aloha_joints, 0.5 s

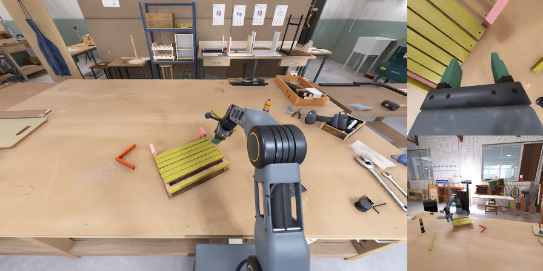R joints -4 34 82 28 51 90, 626 103 867, 24 38 -90, 96 -23 15, 60. Torso joints 345. Base. Camera 25 167 1383, 76 1 -65, 1 -100 0
[-0.062, 0.586, 1.438, 0.487, 0.893, 1.573, 0.64, 0.345, 0.000, 0.000, 0.000]

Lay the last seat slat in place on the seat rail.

[0.093, 0.756, 1.247, 0.773, 0.765, 1.666, 0.64, 0.345, 0.000, 0.000, 0.000]
